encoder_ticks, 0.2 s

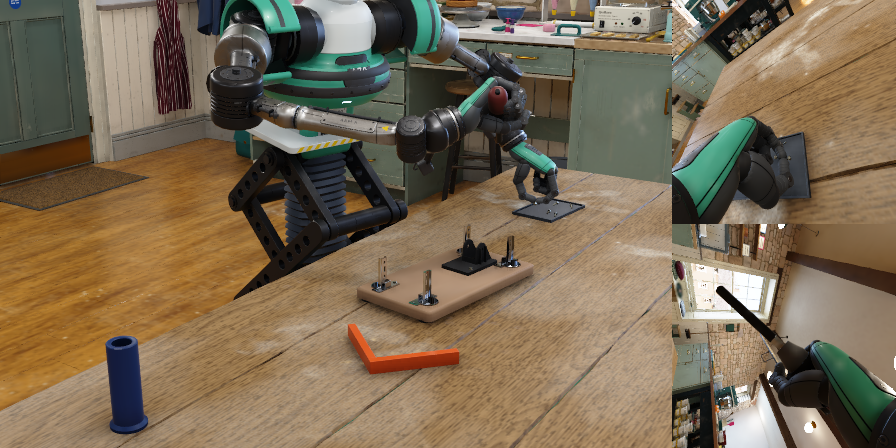R joints 79 45 -81 77 22 42 9, 659 -65 292, 76 63 -16, -39 63 67, 0, tips 36 62 103, 20 36 70, 5 35 71, -9 31 68, -22 29 67. L joints 26 62 -46 128 17 -81 87, 436 238 23, 4 -6 -100, -89 -46 -1, 0, tips 18 -40 105, 19 -54 107, 7 -44 66, -10 -41 59, -22 -40 53. Torso joints 227. Base. Camera 1612 -1290 594, -73 60 -31, 64 77 -1
2950,2558,1125,2923,2300,2529,2154,0,36,62,103,20,36,70,5,35,71,-9,31,68,-22,29,67,2348,2751,1524,3509,2240,1127,3037,0,18,-40,105,19,-54,107,7,-44,66,-10,-41,59,-22,-40,53,227,0,0,2048

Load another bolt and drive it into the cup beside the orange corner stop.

2952,2560,1123,2925,2299,2525,2158,0,35,65,102,20,46,59,5,41,53,-9,39,47,-21,39,44,2348,2751,1525,3508,2240,1129,3036,0,18,-42,105,19,-52,106,7,-44,66,-10,-41,60,-21,-40,54,227,0,0,2048
